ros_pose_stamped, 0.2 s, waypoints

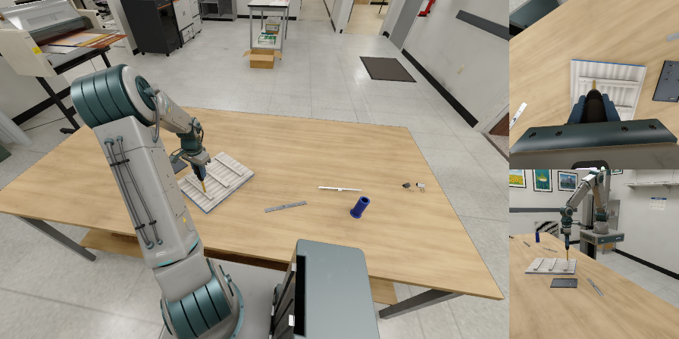R 260 -450 159, 0 1 -100, 93 -37 0, 30. Base. Head -80 47. Camera -63 72 786, 12 -67 -73, -98 -17 0
pose: {position: {x: 0.2600, y: -0.4504, z: 0.1587}, orientation: {x: -0.828, y: -0.561, z: -0.005, w: 0.005}}
gripper: {position: 0.0295}
base: {forward: 0.0000, left: 0.0000, turn_left: 0.000}
head: {pan: -1.395, tilt: 0.816}

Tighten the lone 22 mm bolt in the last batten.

pose: {position: {x: 0.2600, y: -0.4500, z: 0.1543}, orientation: {x: -0.827, y: -0.563, z: -0.004, w: 0.003}}
gripper: {position: 0.0194}
base: {forward: -0.0009, left: 0.0000, turn_left: -0.001}
head: {pan: -1.389, tilt: 0.816}
